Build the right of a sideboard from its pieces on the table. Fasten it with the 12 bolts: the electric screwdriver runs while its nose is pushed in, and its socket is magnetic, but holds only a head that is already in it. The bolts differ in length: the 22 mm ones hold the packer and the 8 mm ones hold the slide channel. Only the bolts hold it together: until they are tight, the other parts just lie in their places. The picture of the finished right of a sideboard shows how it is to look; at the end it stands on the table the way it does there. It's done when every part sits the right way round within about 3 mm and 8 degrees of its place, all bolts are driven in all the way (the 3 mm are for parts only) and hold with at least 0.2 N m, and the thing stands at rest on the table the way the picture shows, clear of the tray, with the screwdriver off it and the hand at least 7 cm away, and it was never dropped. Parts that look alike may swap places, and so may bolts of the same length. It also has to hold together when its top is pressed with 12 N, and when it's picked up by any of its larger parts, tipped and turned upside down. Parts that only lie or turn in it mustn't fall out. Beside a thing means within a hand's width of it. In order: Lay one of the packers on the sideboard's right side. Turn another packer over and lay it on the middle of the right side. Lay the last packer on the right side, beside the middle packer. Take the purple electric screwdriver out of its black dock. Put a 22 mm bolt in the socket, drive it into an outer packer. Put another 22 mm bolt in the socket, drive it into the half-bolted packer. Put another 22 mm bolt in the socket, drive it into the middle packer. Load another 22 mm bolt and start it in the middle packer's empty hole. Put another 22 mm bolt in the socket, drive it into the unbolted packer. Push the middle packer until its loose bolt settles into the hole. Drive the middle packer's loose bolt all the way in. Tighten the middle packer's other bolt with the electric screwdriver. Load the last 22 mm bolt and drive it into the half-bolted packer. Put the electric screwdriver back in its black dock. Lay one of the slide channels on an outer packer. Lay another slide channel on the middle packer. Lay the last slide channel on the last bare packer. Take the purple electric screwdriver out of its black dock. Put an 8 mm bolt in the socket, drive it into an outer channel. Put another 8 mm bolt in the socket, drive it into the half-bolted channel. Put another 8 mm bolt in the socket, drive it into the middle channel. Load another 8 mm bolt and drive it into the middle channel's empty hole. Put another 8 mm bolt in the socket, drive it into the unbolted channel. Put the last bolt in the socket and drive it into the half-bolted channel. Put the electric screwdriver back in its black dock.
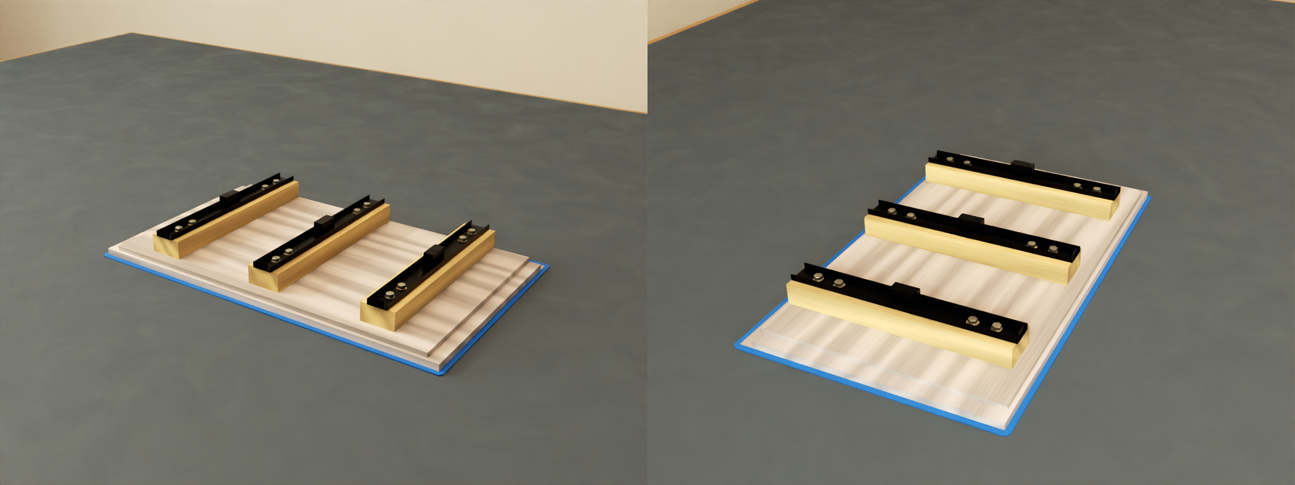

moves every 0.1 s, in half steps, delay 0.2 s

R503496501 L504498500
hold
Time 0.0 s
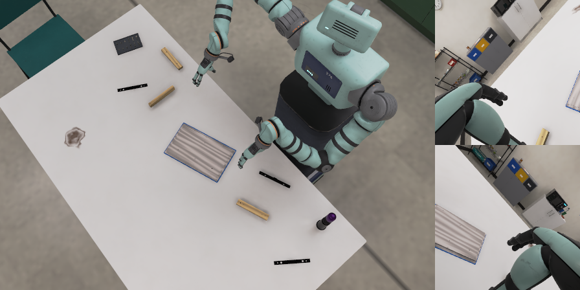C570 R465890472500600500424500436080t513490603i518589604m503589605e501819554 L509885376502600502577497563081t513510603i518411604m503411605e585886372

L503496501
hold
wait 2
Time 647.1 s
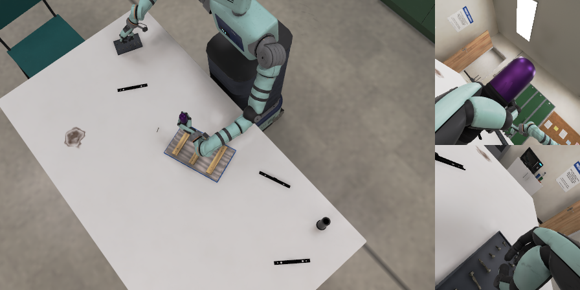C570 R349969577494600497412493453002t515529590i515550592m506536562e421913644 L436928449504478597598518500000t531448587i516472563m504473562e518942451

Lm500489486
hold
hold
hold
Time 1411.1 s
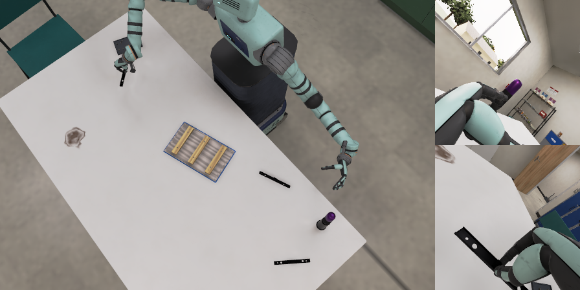C570 R351955522500600499402501520000t513531604i514547605m505537555e390872581 L602935368409490461460513591081t513510603i518411604m504410605e592942470

R499492510500538500500
R499496507500522500500
hold
hold
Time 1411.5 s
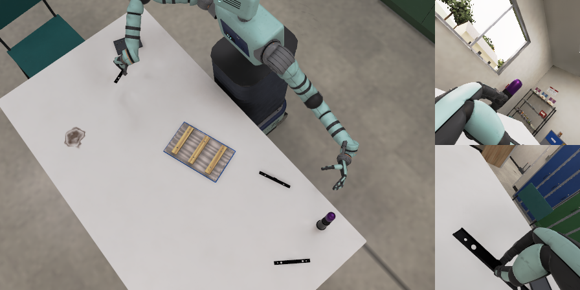C570 R349954524500600499415501552000t513531604i514546605m505537555e391871574 L602935368409490461460513591081t513510603i518411604m504410605e592942469

hold
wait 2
B500503500
B500510500
B500518500
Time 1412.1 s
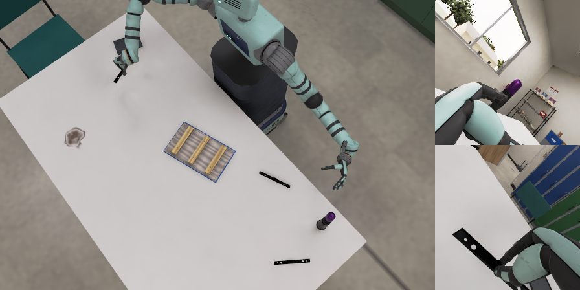C570 R349954524500600499415500552000t513531604i514546605m505537555e391871574 L602935368409490461460513591081t513510603i518411604m504410605e592942469

B500527500
B501535500
B501542500
B501548501
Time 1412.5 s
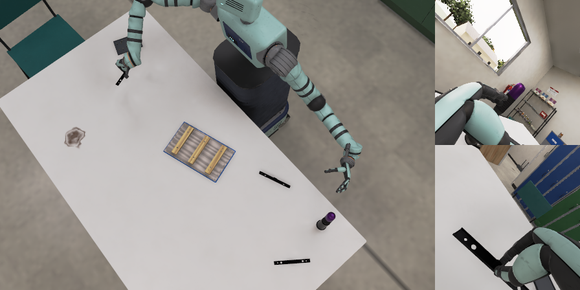C570 R355954518500600499415501552000t513531604i514546605m505537555e398871564 L607935361408490461460514591081t513510603i518411604m504410605e600941460

B501553501
B500558500
B500563500
R504494500 B501566501
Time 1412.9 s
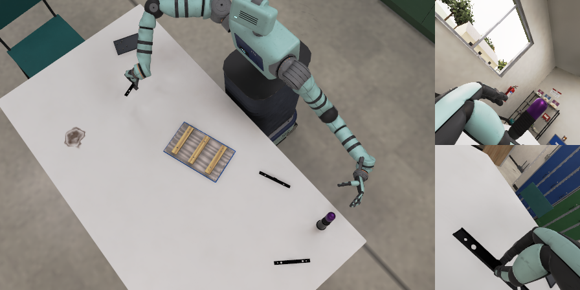C570 R370954500500600499415501552000t513531604i514546605m505537555e413871546 L622935344409490461460513591081t513510603i518411604m504410605e615942442

B501568501
B501568500
B501568500
B501567501
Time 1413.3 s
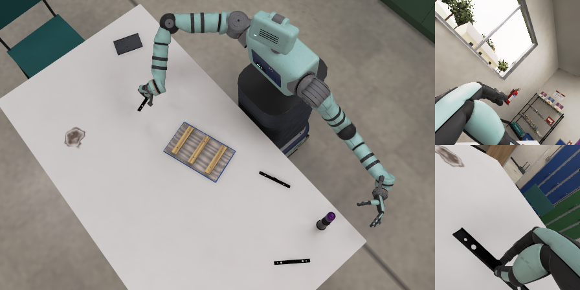C570 R389954476500600499415501552000t513531604i514546605m505537555e432871523 L642935321409490461460513590081t513510603i518411604m504410605e634942419

B501565501
Rt502505499 B501562500
B501558500
B501552501
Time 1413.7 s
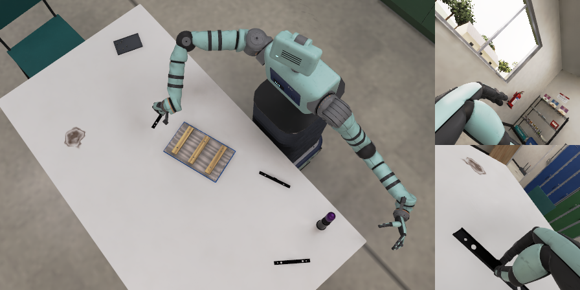C570 R408954453500600499415500552000t513531604i514546605m505537555e451871500 L661935298409490461459513590081t513510603i518411604m504410605e653942397

Rt501506498 B500546501
B500540500
Rt500506498 B501533500
B501525500
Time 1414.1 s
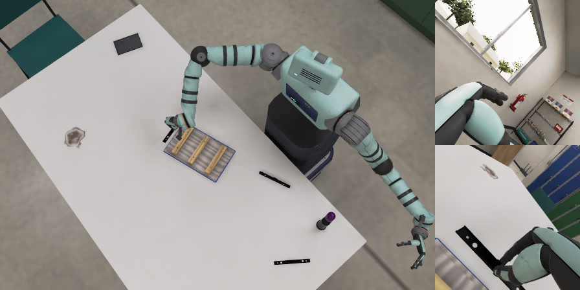C570 R423954436500600499414500552000t514531605i514546605m505537555e465871484 L676936281409490460459513590081t513510603i518411604m504410605e667942381

B500517500
B500508500
hold
hold
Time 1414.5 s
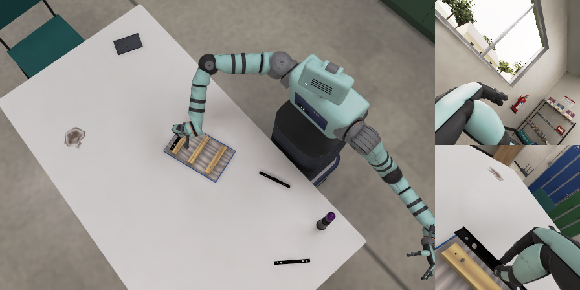C570 R429954428500600499414500552000t514531604i514546605m505537555e470871478 L682936273409490461459513590081t513510603i518411604m504410605e672942375

hold
hold
hold
hold
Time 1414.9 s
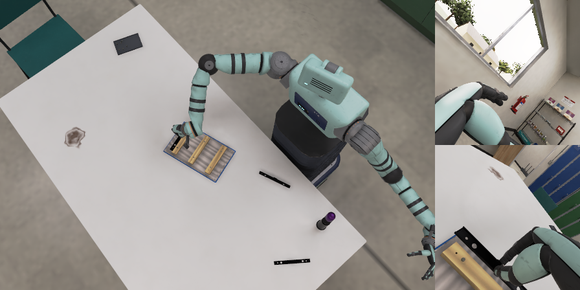C570 R429954428500600499414501552000t514531604i514546605m505537555e470871478 L682935274409490461459514590081t513510603i518411604m504410605e672942375

hold
hold
hold
hold
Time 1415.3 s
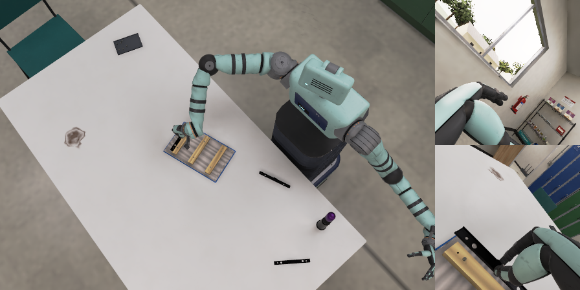C570 R429954428500600499414500552000t514531604i514546605m505537555e470871478 L682935273409490460459513590081t513510603i518411604m504410605e672942375

hold
hold
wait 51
R502506503501500502500
R505526504504500502500
